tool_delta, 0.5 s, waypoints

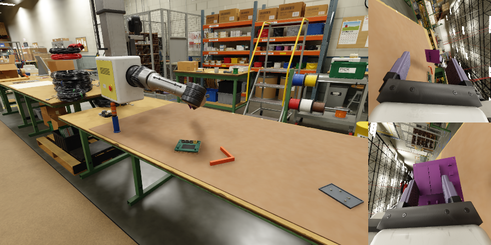R 44 340 1429, -14 5 99, 42 91 1, 52. L -155 316 1713, 94 0 -34, -17 -86 -48, 80. Base. Camera 537, -1 35 94, 100 2 0

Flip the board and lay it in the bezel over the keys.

R461452649544492511490 L504500530500500500500 B500500500
